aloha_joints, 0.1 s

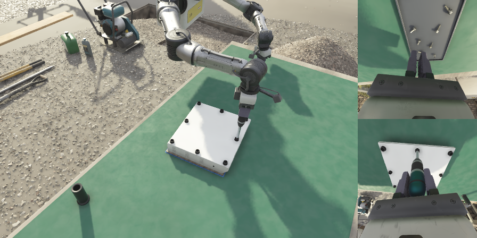R joints 87 60 -83 52 86 -92 -21, 573 -616 235, 0 0 -100, 23 -97 0, 31. L joints 61 22 -80 93 56 -94 122, 515 77 48, 8 11 -99, -81 59 0, 8. Torso joints 308. Base. Camera 667 -1350 878, -32 63 -70, 89 45 -1
[1.060, 0.392, -1.395, 1.623, 0.983, -1.642, 2.123, 0.09, 1.516, 1.042, -1.455, 0.910, 1.505, -1.610, -0.367, 0.33, 0.308, 0.000, 0.000, 0.000]

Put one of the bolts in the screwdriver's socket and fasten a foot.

[1.060, 0.391, -1.395, 1.621, 0.982, -1.641, 2.123, 0.10, 1.514, 1.041, -1.454, 0.908, 1.505, -1.608, -0.368, 0.00, 0.308, 0.000, 0.000, 0.001]
